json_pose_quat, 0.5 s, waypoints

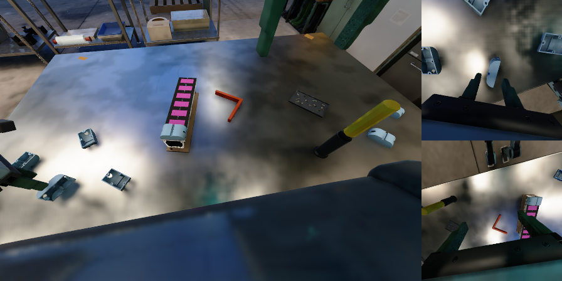R 395 -175 1123, 0 0 -100, 0 100 0, 110. L 385 430 843, 0 0 -100, -63 -78 0, 46. Base. Camera 206 -12 1215, 51 -9 -85, -17 -99 0
{"right": {"position": [0.395, -0.175, 1.123], "rotation": [0.002, 0.001, 1.000, 0.001], "gripper": 0.110}, "left": {"position": [0.385, 0.430, 0.843], "rotation": [0.001, 0.942, -0.335, 0.000], "gripper": 0.046}, "base": [0.000, 0.000, 0.000]}

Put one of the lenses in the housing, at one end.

{"left": {"position": [0.384, 0.428, 0.797], "rotation": [-0.008, 0.942, -0.334, 0.010]}}
